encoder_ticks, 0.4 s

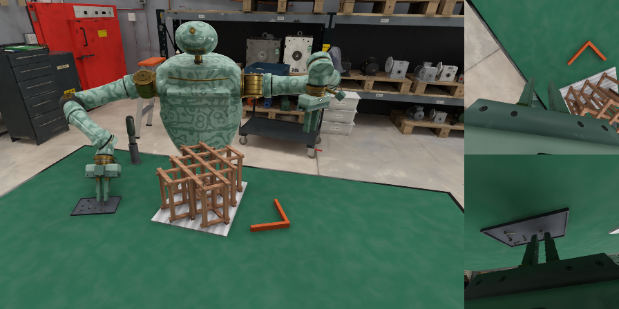R joints 72 72 -83 121 -161 62 45, 533 -322 29, 60 5 -80, -8 100 0, 13. L joints 123 76 -86 106 158 -144 124, 440 419 274, 0 0 -100, 56 -83 0, 26. Torso joints 222. Base. Camera 1320 127 628, -88 2 -47, 1 100 2
2867,2865,1103,3422,220,2753,2559,13,3447,2916,1072,3259,3848,414,3454,26,222,0,0,2048

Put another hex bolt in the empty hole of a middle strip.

2856,2852,1101,3404,211,2741,2566,13,3447,2916,1072,3259,3848,414,3454,26,222,0,0,2048
